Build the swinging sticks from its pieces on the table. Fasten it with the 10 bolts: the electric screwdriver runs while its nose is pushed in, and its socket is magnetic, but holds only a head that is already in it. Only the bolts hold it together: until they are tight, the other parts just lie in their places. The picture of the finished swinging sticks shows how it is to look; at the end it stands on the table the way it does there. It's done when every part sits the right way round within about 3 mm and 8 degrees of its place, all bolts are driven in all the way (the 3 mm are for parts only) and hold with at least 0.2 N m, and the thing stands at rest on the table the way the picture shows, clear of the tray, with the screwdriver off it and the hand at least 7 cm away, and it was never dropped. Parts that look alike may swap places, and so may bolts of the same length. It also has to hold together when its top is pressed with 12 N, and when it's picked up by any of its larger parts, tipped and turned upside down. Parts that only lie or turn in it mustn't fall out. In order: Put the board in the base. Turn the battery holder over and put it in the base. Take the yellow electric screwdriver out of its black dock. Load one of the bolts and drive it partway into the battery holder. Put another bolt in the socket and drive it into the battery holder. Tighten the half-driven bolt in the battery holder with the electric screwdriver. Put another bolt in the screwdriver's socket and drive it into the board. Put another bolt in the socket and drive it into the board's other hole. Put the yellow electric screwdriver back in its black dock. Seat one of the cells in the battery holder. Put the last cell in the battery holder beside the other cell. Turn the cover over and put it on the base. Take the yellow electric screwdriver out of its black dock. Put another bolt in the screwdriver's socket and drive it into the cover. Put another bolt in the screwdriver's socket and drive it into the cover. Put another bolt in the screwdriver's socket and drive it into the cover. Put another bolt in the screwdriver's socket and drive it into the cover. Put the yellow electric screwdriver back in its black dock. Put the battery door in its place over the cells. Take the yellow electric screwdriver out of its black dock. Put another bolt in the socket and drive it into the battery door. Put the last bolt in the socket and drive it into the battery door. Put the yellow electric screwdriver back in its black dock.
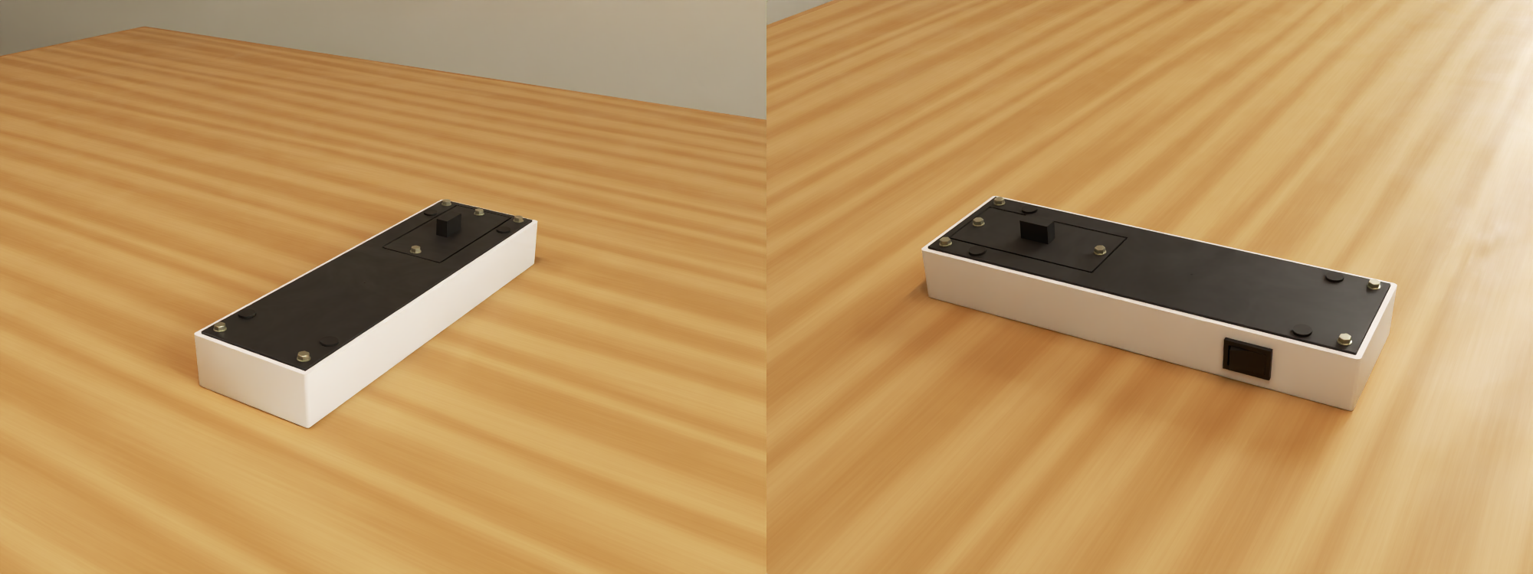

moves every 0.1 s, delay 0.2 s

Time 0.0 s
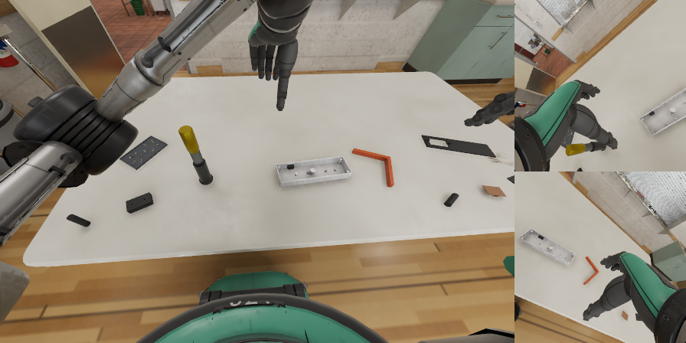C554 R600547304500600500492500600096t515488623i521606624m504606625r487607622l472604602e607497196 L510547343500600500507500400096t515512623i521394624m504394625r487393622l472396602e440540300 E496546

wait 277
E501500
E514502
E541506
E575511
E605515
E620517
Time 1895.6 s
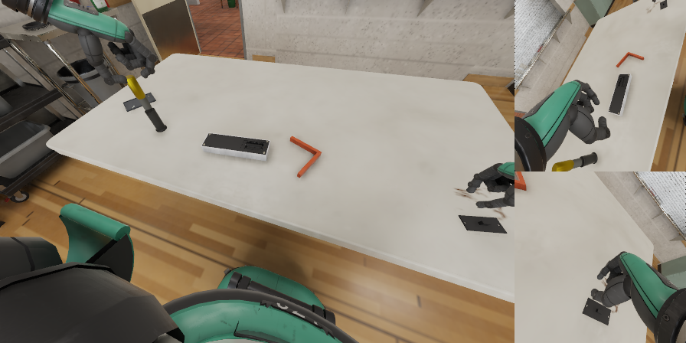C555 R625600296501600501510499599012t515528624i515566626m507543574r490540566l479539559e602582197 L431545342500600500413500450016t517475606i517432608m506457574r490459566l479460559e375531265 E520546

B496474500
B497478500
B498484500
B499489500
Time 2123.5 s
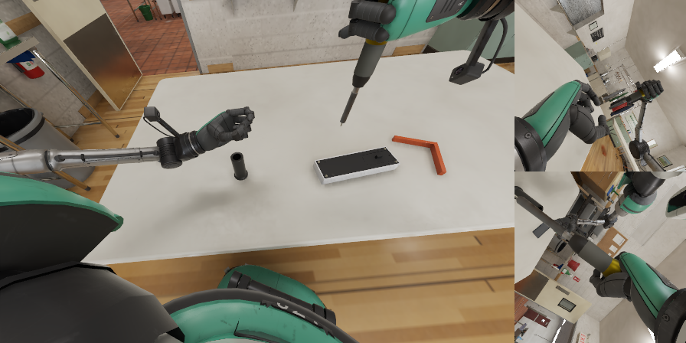C555 R531523335439508579422508438000t535561604i520535571m505535571r491530566l479529564e604554246 L489563323588474459458500409011t517471607i518435608m506456574r490460566l479461560e378539276 E520546

R539532512500509500500
R540532512500509499500
R540532511499508499500 L500499500
R539532511499508500500l499510485
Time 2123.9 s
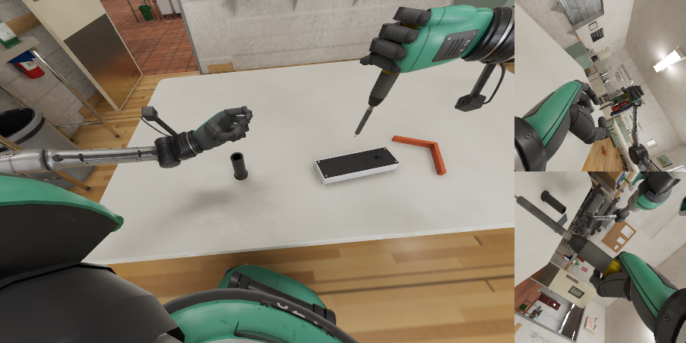C555 R548536341449507586415508448000t535561604i520535571m506535571r491530566l479529564e607559238 L488563324587474459458500409016t517475606i517432608m506456574r490460566l479461560e378538276 E520546

R537532511500508500500
R533531511500508499500
R526530509499507499500
R518529506499505500500
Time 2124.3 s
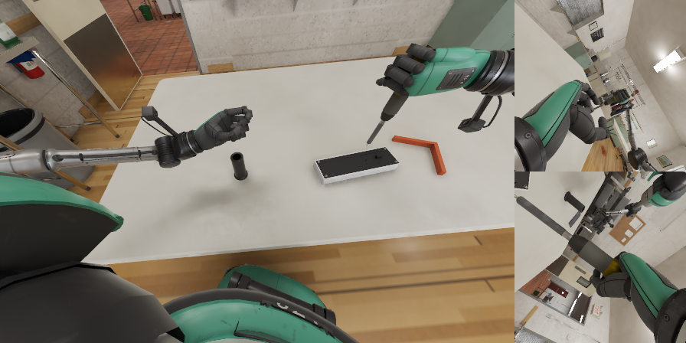C555 R564549346459507591409507458000t535561604i520535571m506535571r491530566l478529564e607563233 L488563324587474459458500409016t517475606i517432608m506456574r490460566l479461560e378538276 E520546

R510526503
R504521501r498512487
R501514500
R500509499
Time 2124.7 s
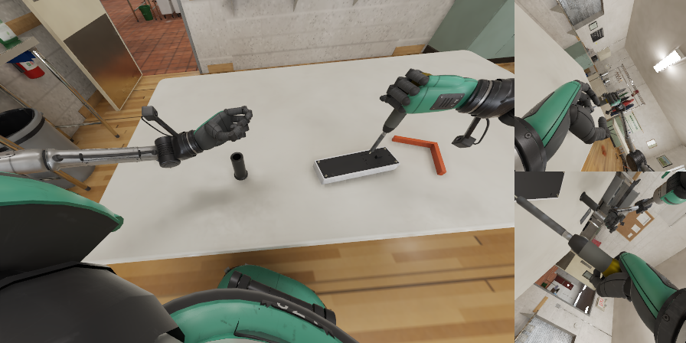C555 R572562349465507593407507464000t535561604i520535571m506535571r491530566l478529564e606566232 L488563324587474459458500409016t517475606i517432608m506456574r490460566l479461560e378538276 E520546

hold
hold
R499499500
hold
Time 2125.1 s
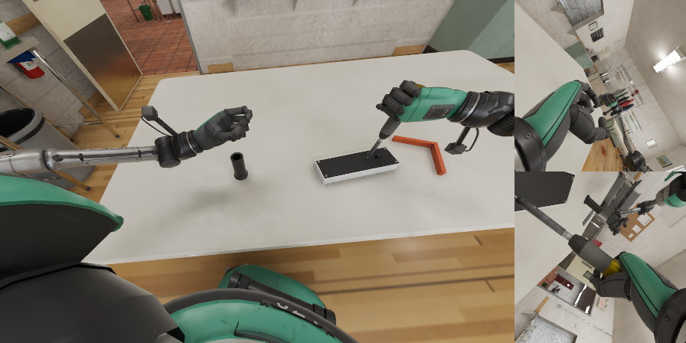C555 R573566349465507593407507465000t535561604i520535571m506535571r491530566l478529564e605568231 L488563324587474459458500409016t517475606i517432608m506456574r490460566l479461560e378538276 E520546

hold
Rl499509484
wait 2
Rr498513487
Rl500510484
hold
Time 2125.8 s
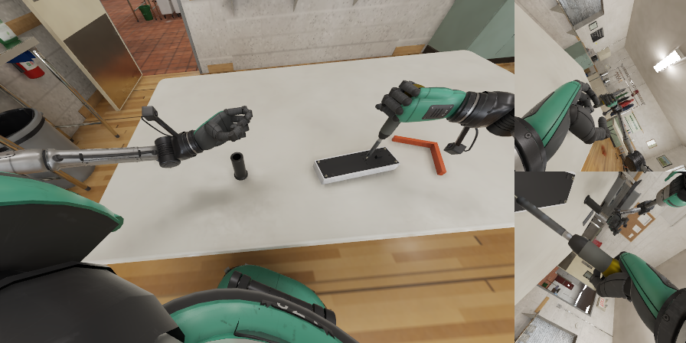C555 R573566349465507593407508465000t535561604i520535571m506535571r491530566l478529564e605568231 L488563324587474459457500409016t517475606i517432608m506456574r490460566l479461560e378538276 E520546

hold
hold
hold
hold
Rr499513487
hold
hold
Rm499510484
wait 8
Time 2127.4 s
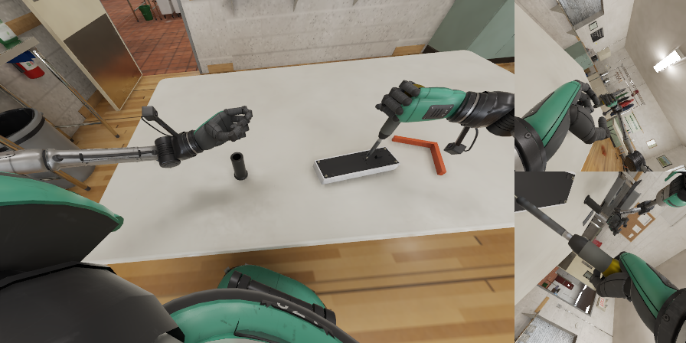C555 R573566349465507593407508465000t535561604i520535571m505535571r491530566l479529564e605568231 L488563324587474459458500409016t517475606i517432608m506456574r490460566l479461560e378538276 E520546

hold
hold
hold
hold
Ri502509486r498513487
hold
hold
Rm500510483
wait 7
Ri501509485
hold
hold
hold
hold
hold
hold
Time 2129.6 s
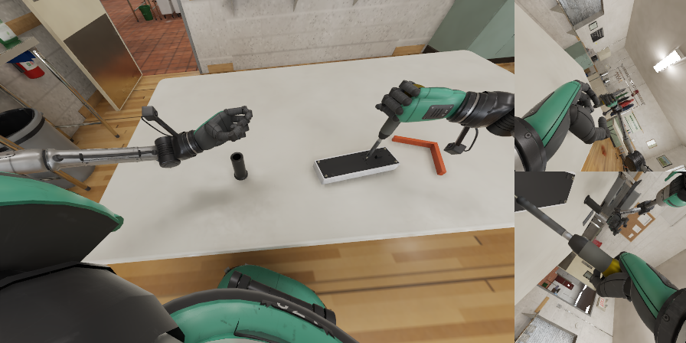C555 R573566349465507593407508465000t535561604i520535571m506535571r491530566l479529564e605568231 L488563324587474459458500409016t517475606i517432608m506456574r490460566l479461560e378538276 E520546

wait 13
Rm499510484
hold
hold
hold
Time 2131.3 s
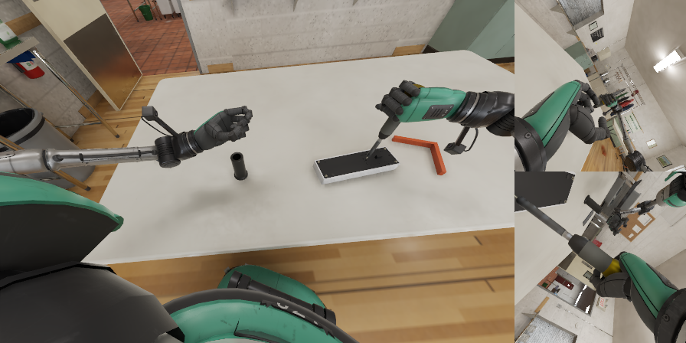C555 R573566349465507593407508465000t535561604i520535571m505535571r491530566l479529564e605568231 L488563324587474459458500409016t517475606i517432608m506456574r490460566l479461560e378538276 E520546

Rl499509484
hold
hold
hold
hold
hold
hold
Rm500510484
Rl500510484
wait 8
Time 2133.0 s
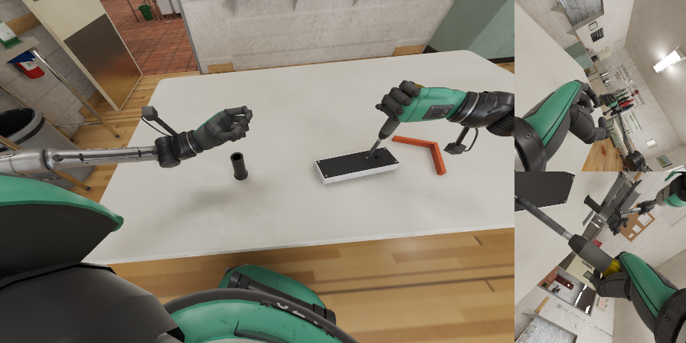C555 R573566349465507593407508465000t535561604i520535571m506535571r491530566l479529564e605568231 L488563324587474459458500409016t517475606i517432608m506456574r490460566l479461560e378538276 E520546

hold
hold
hold
Rl500509483
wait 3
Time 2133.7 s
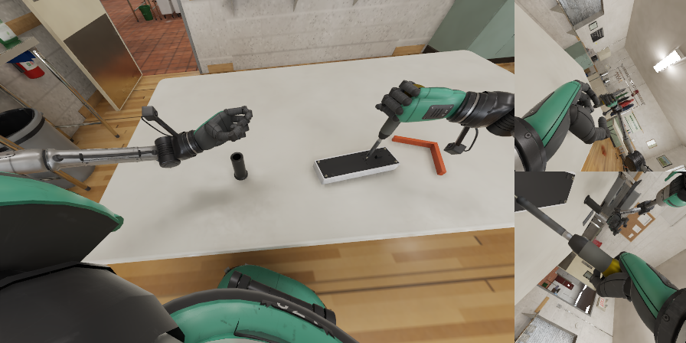C555 R573566349465507593407508465000t535561604i520535571m506535571r491530566l479529563e605568231 L488563324587474459458500409016t517475606i517432608m506456574r490460566l479461560e378538276 E520546

hold
hold
hold
hold
hold
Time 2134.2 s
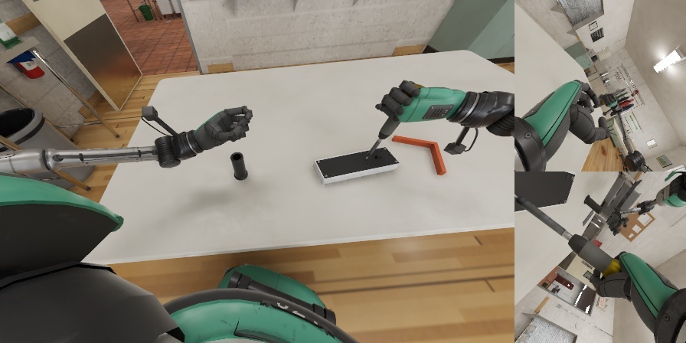C555 R573566349465507593407508465000t535561604i520535571m506535571r491530566l479529563e605568231 L488563324587474459458500409016t517475606i517432608m506456574r490460566l479461560e378538276 E520546

hold
Rm499510483r499513488l500510484
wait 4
Rl499509484
hold
Rr498513487
hold
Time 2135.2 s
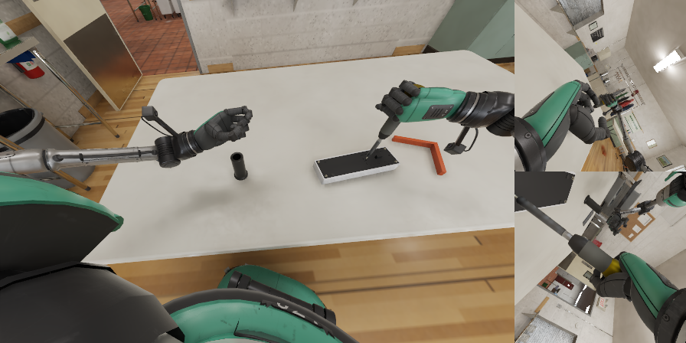C555 R573566349465507593407508465000t535561604i520535571m505535571r491531566l478529563e605568231 L488563324587474459458500409016t517475606i517432608m506456574r490460566l479461560e378538276 E520546

hold
hold
Rm500510483
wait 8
Rl500510485
hold
Ri501509485
R501499499
R503500499
R503502499
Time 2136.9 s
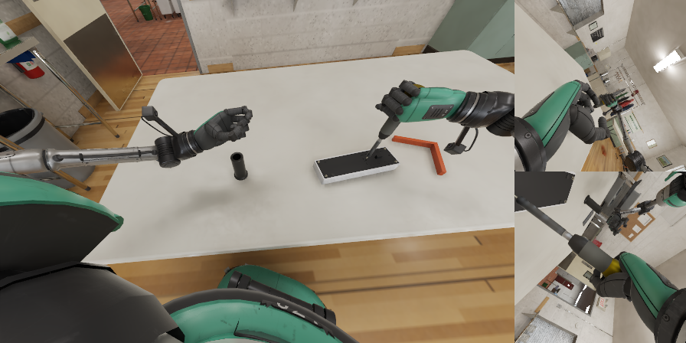C555 R573566349465507593407508465000t535561604i520535571m506535571r491530566l479530564e605568231 L488563324587474459458500409016t517475606i517432608m506456574r490460566l479461560e378538276 E520546

R501503499
R499503500
R500502500
R500501500
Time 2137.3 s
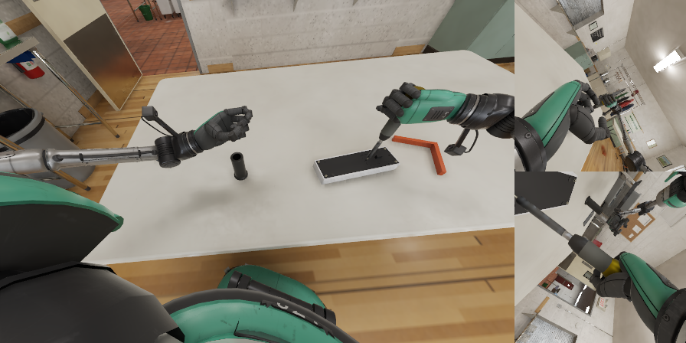C555 R573567349465507593407508465000t535561604i520535571m506535571r491530566l479530564e605568231 L488563324587474459458500409016t517475606i517432608m506456574r490460566l479461560e378538276 E520546

R500501499
hold
hold
R500500500m499510484
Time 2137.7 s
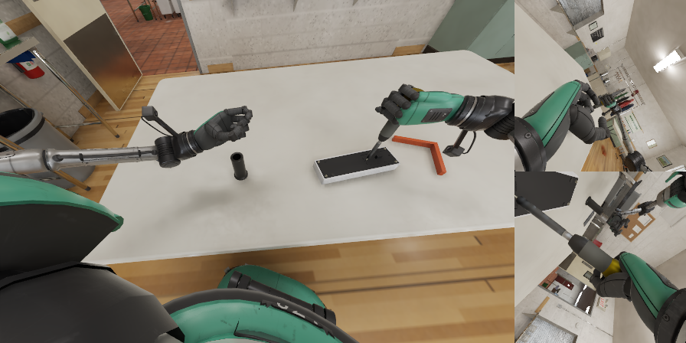C555 R573569349465507593407507465000t535561604i520535571m506535571r491530566l479530564e605568231 L488563324587474459458500409016t517475606i517432608m506456574r490460566l479461560e378538276 E520546

R500500499
R500501499
hold
R500501500
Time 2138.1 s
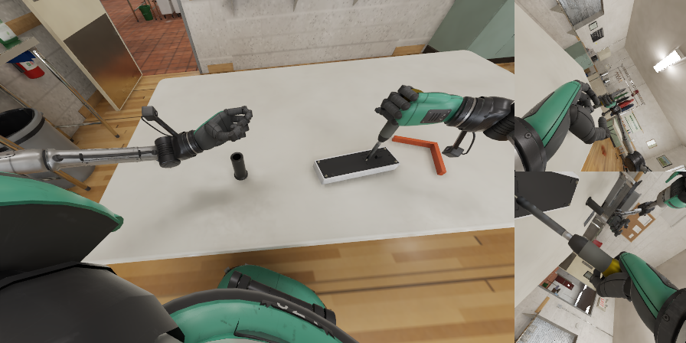C555 R573569348465507593407508465000t535561604i520535571m505535571r491530566l479530564e605569231 L488563324587474459458500409016t517475606i517432608m506456574r490460566l479461560e378538276 E520546

Rr498512487
R500501500
R500501500
hold
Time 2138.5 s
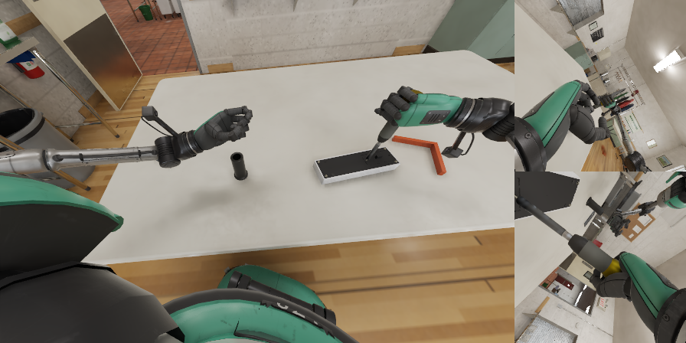C555 R574569349465507593407507465000t535561604i520535571m505535571r491530566l479530564e604569231 L488563324587474459458500409016t517475606i517432608m506456574r490460566l479461560e378538276 E520546

R499500500
R499500500
R499501499l499509484
R500500499m500510483
hold
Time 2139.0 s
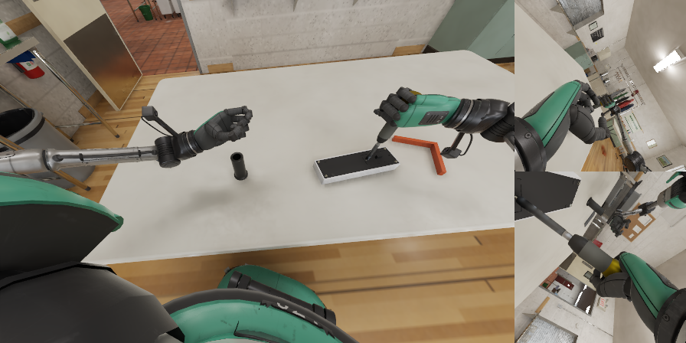C555 R573570349465507593407507465000t535561604i520535571m505535571r491530566l479530564e604569231 L488563324587474459458500409016t517475606i517432608m506456574r490460566l479461560e378538276 E520546

R500499500
hold
hold
Rr499513487
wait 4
R500501500
R500503500
R500504501l500510484
R500505501
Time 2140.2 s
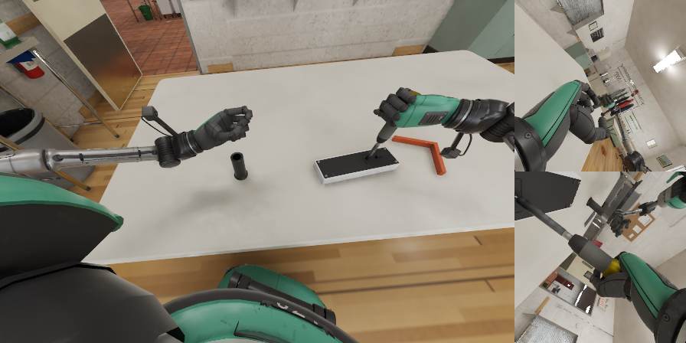C555 R573570349465507593407507465000t535561604i520535571m506535571r491530566l478529563e604569231 L488563324587474459457500409016t517475606i517432608m506456574r490460566l479461560e378538276 E520546

R500504501
hold
R500504500
R500504500
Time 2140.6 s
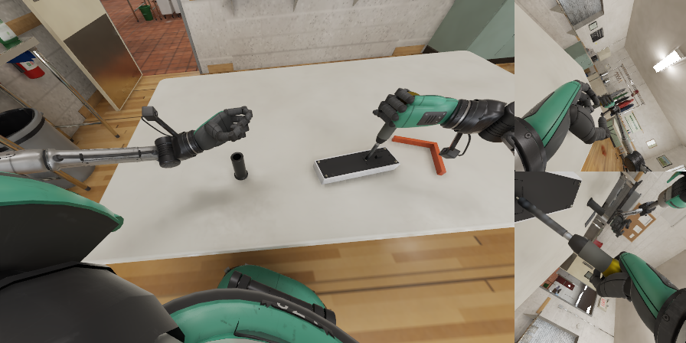C555 R573571349465508593407507465000t535561604i520535571m506535571r491530566l479529563e604569232 L488563324587474459458500409016t517475606i517432608m506456574r490460566l479461560e378538277 E520546

R500504501
Ri502509485
R500504500
hold
